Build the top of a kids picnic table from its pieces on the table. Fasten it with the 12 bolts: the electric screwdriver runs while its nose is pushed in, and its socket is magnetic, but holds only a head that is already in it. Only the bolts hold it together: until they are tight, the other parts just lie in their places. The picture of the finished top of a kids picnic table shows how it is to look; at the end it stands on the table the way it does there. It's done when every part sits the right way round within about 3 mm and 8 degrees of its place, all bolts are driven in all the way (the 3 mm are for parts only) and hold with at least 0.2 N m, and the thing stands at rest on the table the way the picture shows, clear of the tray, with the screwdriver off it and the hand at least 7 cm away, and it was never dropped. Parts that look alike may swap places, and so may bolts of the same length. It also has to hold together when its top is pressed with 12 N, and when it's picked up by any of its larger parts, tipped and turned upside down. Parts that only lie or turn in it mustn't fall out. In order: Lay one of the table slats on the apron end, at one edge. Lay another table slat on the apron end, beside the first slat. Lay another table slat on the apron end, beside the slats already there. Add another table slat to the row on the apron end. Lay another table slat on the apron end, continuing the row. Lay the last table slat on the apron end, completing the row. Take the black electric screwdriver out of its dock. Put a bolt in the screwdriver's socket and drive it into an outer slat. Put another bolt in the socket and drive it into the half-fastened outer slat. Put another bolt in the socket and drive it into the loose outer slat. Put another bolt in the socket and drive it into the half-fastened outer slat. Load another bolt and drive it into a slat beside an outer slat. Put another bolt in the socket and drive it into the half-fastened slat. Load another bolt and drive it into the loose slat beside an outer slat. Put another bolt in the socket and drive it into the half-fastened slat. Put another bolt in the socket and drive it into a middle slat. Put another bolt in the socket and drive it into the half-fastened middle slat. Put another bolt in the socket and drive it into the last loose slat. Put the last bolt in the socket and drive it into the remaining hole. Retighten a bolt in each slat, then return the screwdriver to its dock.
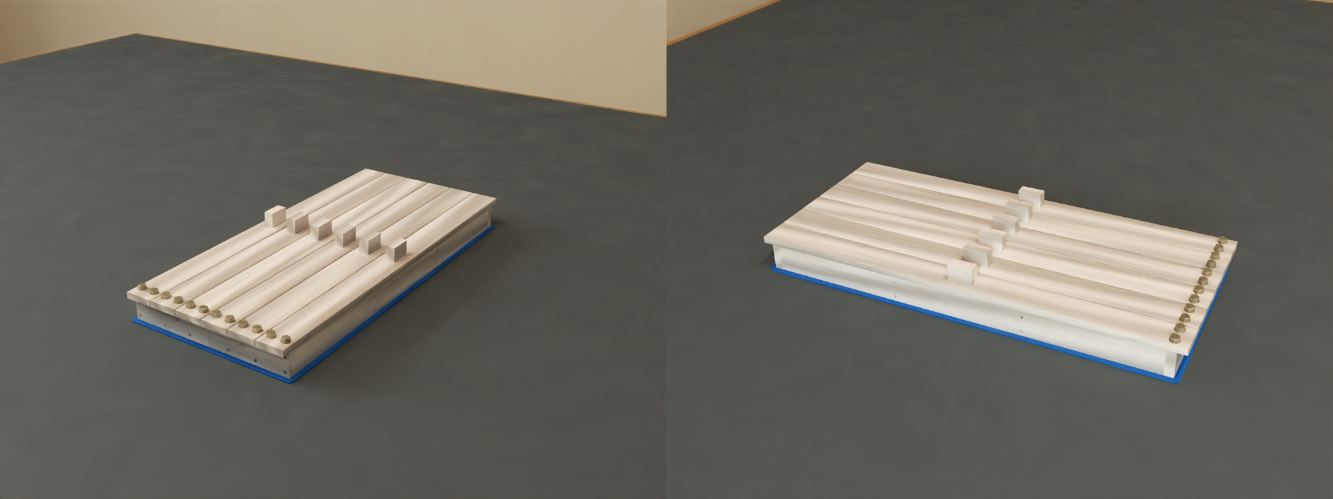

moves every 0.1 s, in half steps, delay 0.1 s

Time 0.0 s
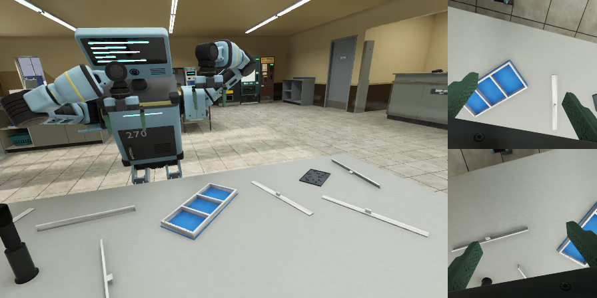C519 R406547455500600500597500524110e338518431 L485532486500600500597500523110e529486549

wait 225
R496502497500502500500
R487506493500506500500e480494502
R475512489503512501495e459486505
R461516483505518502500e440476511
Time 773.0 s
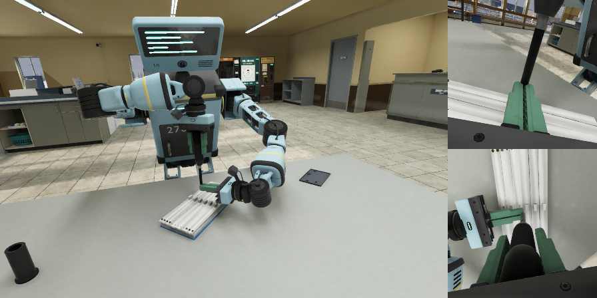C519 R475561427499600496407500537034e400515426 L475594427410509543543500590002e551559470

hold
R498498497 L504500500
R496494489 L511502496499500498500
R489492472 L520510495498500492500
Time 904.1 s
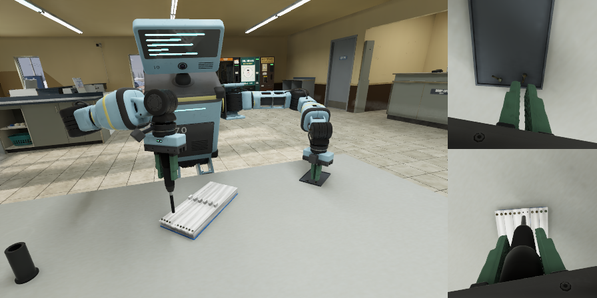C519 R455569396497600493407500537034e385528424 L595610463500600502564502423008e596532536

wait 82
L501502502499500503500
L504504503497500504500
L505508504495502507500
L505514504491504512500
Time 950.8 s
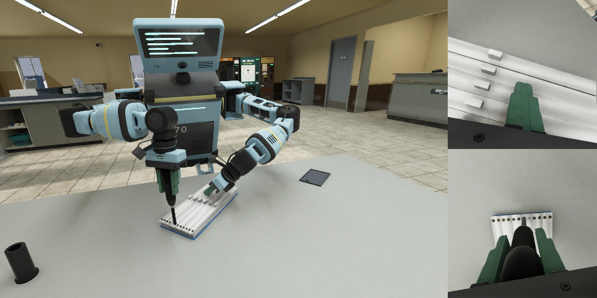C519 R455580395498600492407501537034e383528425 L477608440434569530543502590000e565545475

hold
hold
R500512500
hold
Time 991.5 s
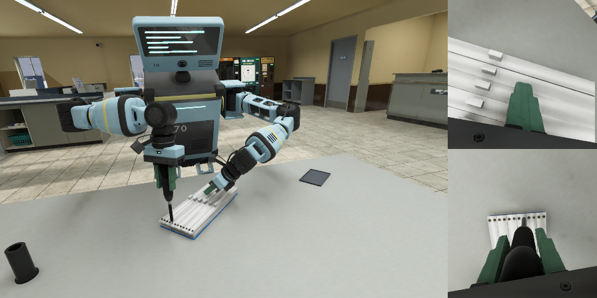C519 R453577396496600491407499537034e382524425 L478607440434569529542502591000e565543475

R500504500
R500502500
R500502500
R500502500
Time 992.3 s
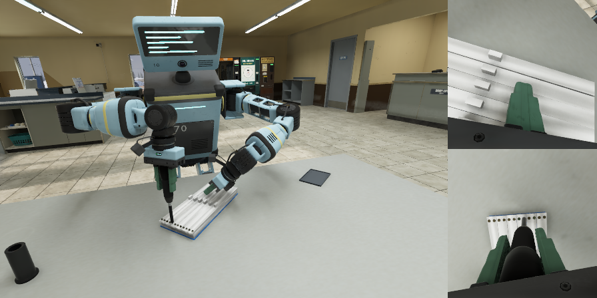C519 R453578397496600491407499537034e382525425 L478607440434569529542502591000e565543475

hold
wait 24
R498500501 L500502500
L500504500
L500504500
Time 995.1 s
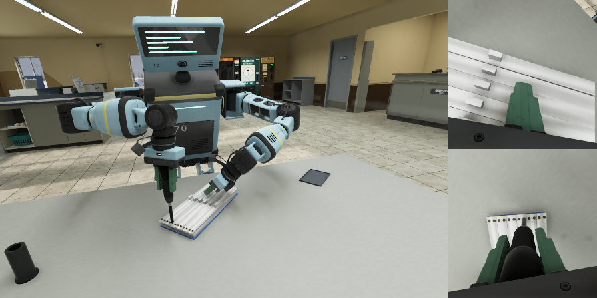C519 R453578397496600491407499537034e382525425 L478607440434569529542502591000e565543475

L500504500
L500506500
hold
hold
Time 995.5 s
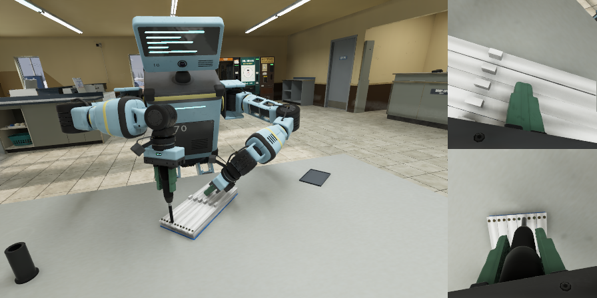C519 R453578397496600491407500537034e382525425 L478608440434569529542502591000e565544475

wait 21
R500502500
R500506500
R500508500
R497510499
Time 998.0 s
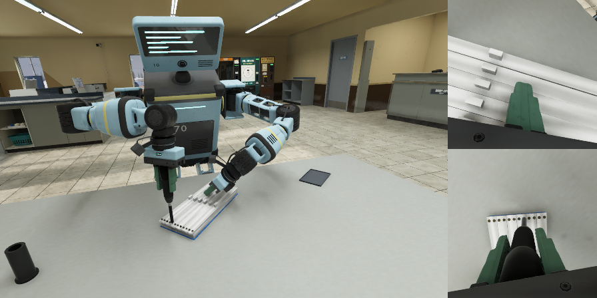C519 R453579397496600491407499537034e382525425 L478608440434569529542502591000e565544475

hold
R499508498
R500510500
hold
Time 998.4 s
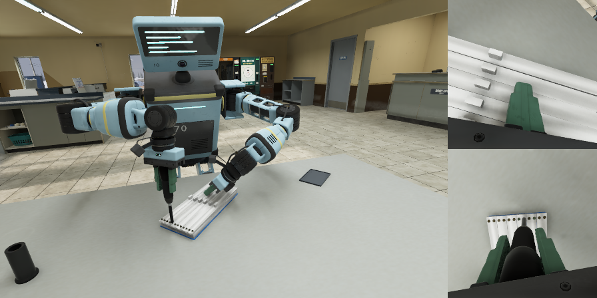C519 R453579397496600491407500537034e382525425 L478608440434569529542502591000e565544475

hold
hold
R497510499
hold
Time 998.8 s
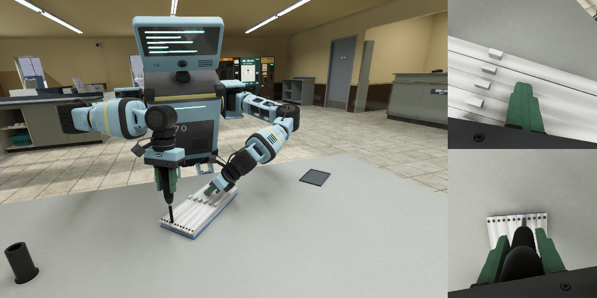C519 R453579397496600491407499537034e382526425 L478608440434569529542502591000e565544475

hold
R500510500
hold
hold
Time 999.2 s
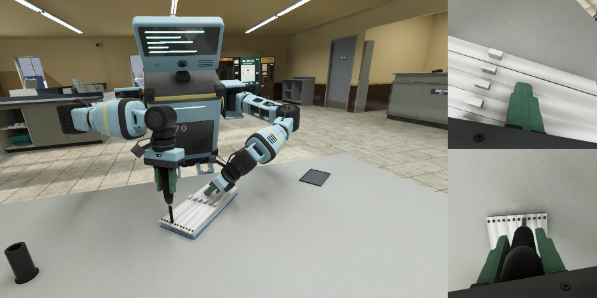C519 R453580397496600491407500537034e382526425 L478608440434569529542502591000e565544475

R497510499
hold
hold
R500510500
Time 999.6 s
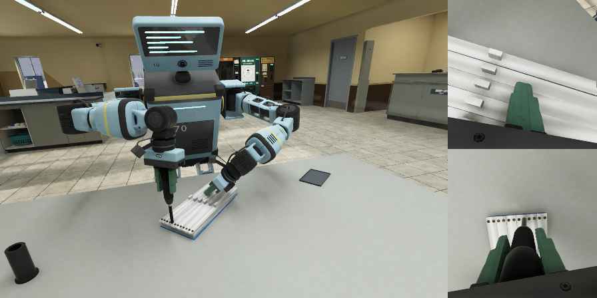C519 R453580397496600491407500537034e382526425 L478608440434569529542502591000e565544475

hold
L500504500
R497510499
hold
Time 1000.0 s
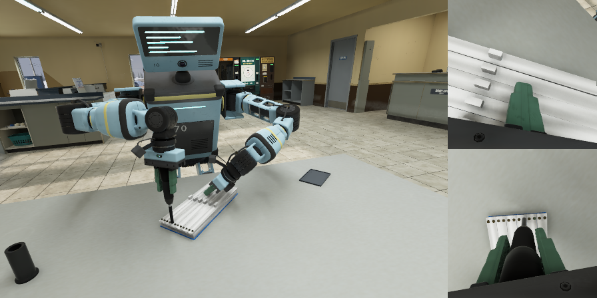C519 R453580397496600491407499537034e382526425 L478608440434569529542502591000e565544475

hold
R500510500
R500512500
hold
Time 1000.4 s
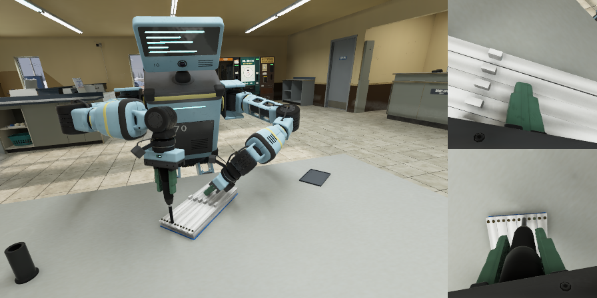C519 R453580397496600491407500537034e382526425 L478608440434569529542502591000e565544475

hold
hold
hold
hold
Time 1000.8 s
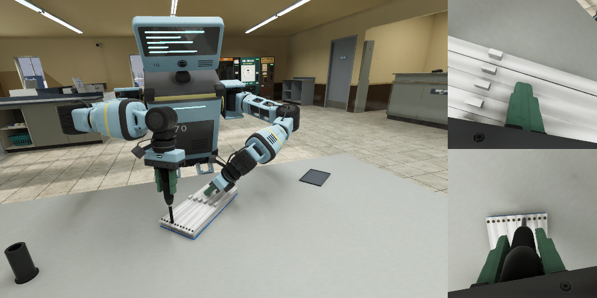C519 R453580397496600491407499537034e382526425 L478608440434569529542502591000e565544475

hold
hold
hold
hold
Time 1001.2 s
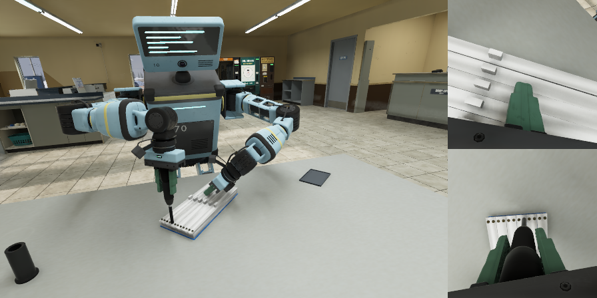C519 R453580397496600491407499537034e382526425 L478608440434569529542502591000e565544475

R497512499
hold
hold
R500510500
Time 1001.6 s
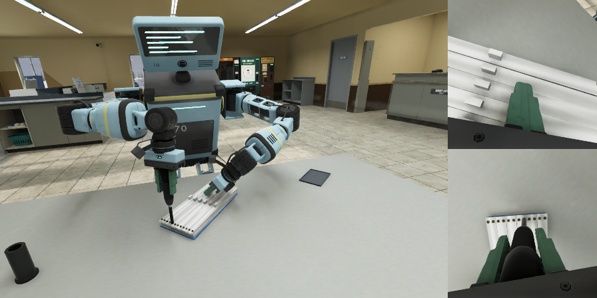C519 R453581397496600491407500537034e382526425 L478608440434569529542502591000e565544475

hold
hold
hold
R497512499
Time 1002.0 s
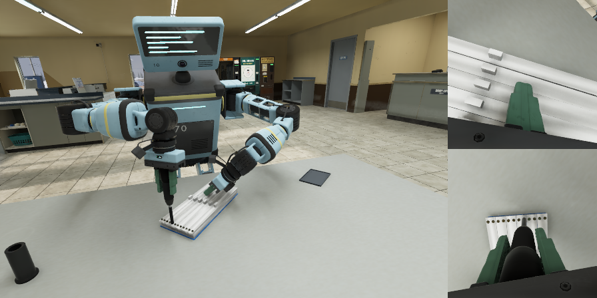C519 R453581397496600491407499537034e382526425 L477608440434569529542502591000e565544475

hold
R499510498
hold
hold
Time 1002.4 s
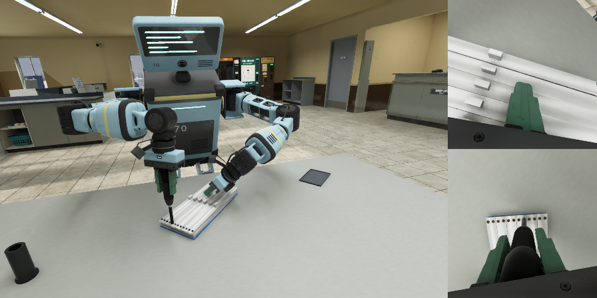C519 R453581397496600491407500537034e382526425 L478608440434569529542502591000e565544475

hold
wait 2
Re508600502
hold
R497512499
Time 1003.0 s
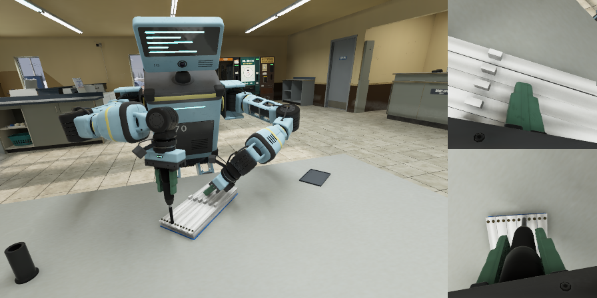C519 R453581397495599491407499537034e383532425 L477608440434569529542502591000e565544475

hold
hold
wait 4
R499508498
R499502498
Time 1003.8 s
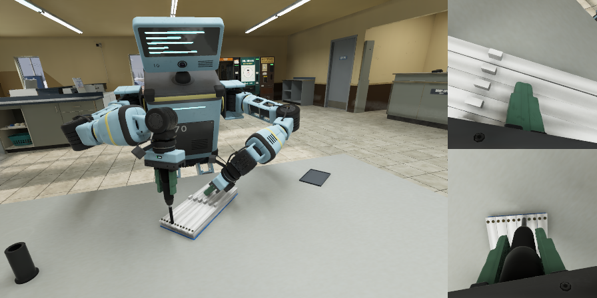C519 R453581397496600491407499537034e383538425 L478608440434569529542502591000e565544475

R499496498
R500490500
R503488498
R510488494497500499500
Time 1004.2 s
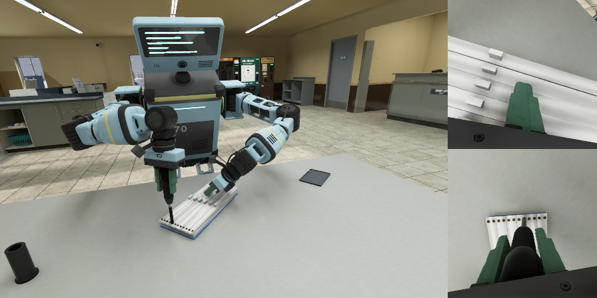C519 R453580396496600491407499537034e383538425 L478608440434569529542502591000e565544475

R515490494
R510500497
R503504498
hold
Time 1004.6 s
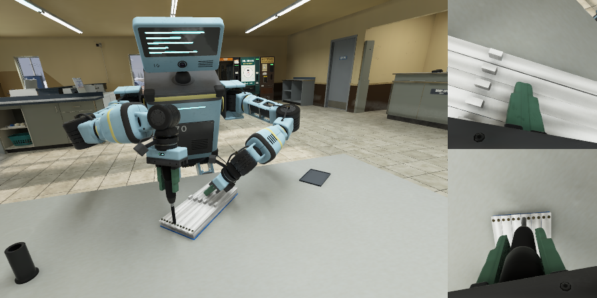C519 R455579396496599490407500537034e385537425 L478608440434569529542502591000e565544475

hold
hold
hold
hold
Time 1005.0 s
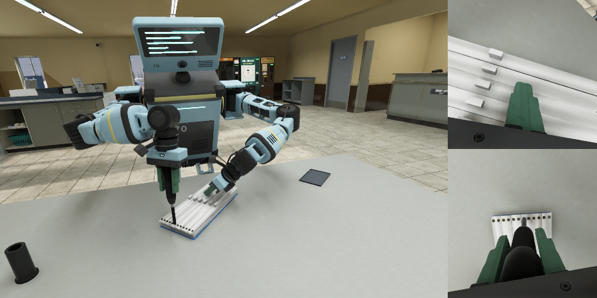C519 R455579396496599490407500537034e385537425 L478608440434569529542502591000e565544475

hold
hold
hold
hold
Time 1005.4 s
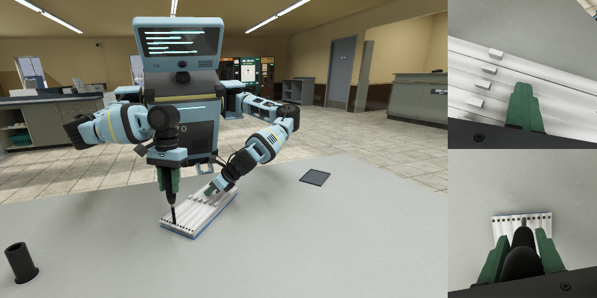C519 R455579396496599490407500537034e385537425 L478608440434569529542502591000e565544475

hold
hold
hold
hold
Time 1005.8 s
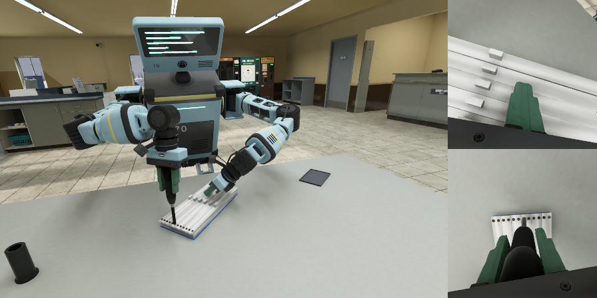C519 R455579396496599490407500537034e385537425 L478608440434569529542502591000e565544475

hold
R500500500
R500504500
R500508500
